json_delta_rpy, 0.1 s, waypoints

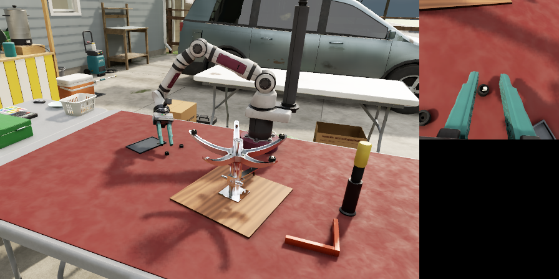R 239 -333 51, 66 48 -58, 67 -73 16, 29. Camera 1217 218 557, -86 -32 -40, -36 93 3

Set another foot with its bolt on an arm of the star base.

{"arm": {"position": {"x": 0.7, "y": 0.4, "z": 4.8}, "rotation": {"roll": -9.1, "pitch": 9.3, "yaw": 2.7}}}
